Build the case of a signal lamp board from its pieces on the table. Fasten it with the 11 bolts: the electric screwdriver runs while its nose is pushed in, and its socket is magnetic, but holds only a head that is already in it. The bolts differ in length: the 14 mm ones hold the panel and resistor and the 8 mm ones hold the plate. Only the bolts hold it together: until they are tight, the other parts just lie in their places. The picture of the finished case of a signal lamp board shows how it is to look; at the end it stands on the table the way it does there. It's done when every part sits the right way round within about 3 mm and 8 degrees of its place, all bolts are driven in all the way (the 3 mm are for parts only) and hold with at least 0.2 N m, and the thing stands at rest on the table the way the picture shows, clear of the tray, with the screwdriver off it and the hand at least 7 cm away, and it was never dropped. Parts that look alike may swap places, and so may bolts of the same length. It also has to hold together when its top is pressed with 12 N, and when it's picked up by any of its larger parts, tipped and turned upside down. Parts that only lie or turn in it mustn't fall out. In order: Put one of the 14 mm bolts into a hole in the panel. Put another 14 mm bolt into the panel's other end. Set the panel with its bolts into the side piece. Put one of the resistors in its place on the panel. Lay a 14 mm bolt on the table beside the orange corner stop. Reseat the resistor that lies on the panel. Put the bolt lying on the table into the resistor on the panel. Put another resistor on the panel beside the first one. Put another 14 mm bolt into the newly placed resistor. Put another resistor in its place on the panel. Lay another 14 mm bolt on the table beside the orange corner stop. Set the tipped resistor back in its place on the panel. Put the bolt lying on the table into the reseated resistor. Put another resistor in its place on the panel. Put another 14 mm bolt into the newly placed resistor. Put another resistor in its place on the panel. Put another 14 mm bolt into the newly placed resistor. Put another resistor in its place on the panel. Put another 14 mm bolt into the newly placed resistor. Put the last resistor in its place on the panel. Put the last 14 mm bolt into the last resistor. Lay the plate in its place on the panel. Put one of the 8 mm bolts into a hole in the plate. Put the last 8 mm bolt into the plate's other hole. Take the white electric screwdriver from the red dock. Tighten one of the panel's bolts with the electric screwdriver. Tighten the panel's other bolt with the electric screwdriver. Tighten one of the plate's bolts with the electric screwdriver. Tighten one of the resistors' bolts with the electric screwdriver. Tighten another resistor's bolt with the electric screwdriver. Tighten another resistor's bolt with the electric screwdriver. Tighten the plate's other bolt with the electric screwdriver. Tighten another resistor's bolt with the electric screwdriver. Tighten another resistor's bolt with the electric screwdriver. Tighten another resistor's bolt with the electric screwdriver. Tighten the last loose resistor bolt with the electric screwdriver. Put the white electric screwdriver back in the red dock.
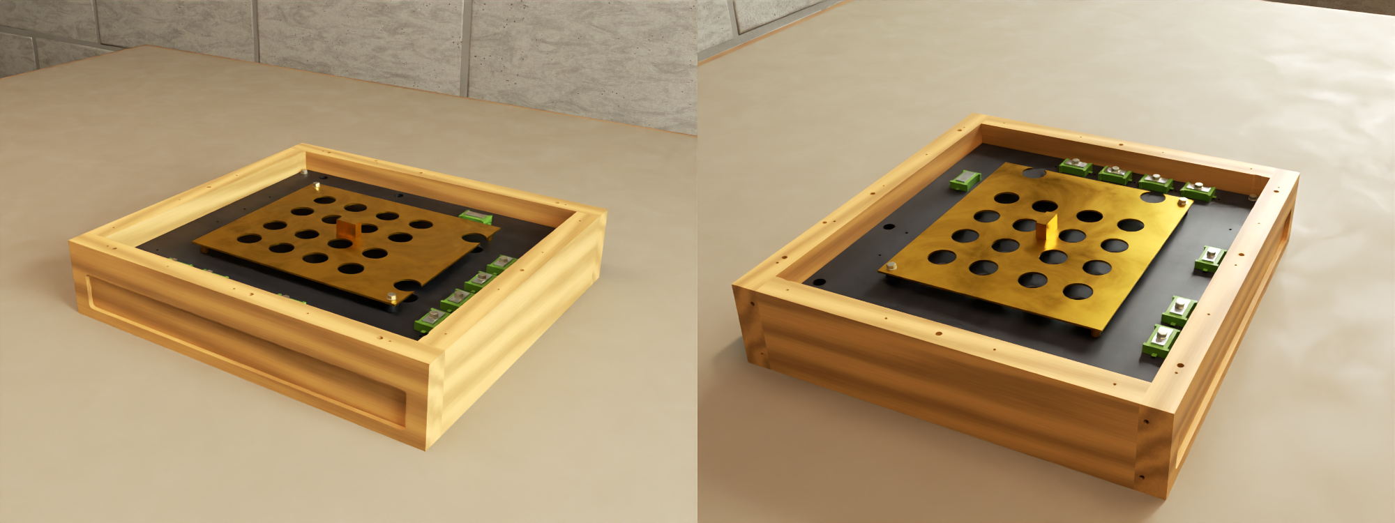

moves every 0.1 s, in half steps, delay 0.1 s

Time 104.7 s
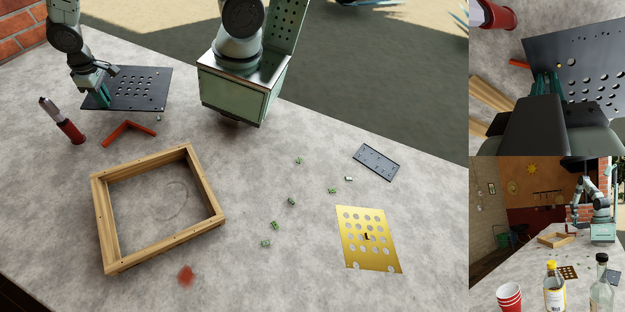C557 R402634382500600500496500600015e441507401

R537490433501490499500
R537490430503490500500
R536492429503490500500e519494460
R536494429501490499500
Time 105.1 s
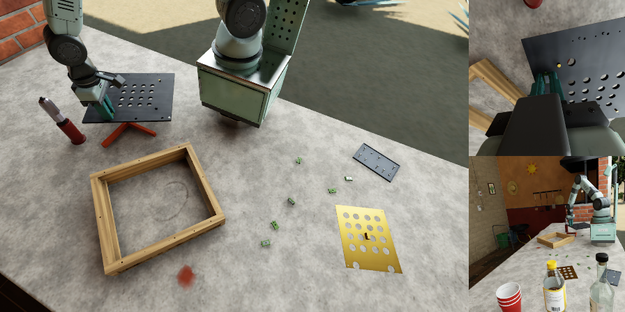C557 R410632367500600501489499599015e445505391

R533494432501490499500
R533494426501490499500
R533496426503492500500
R530498429503492500500
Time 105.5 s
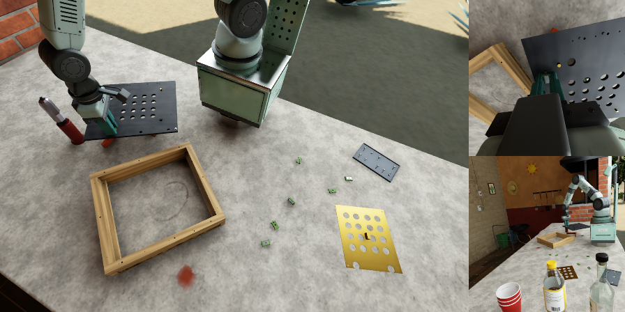C557 R417632351501600501482499598015e449505382

R528498427501490499500
R526498427501490499500
R527498423501490501500
R526500425501490501500
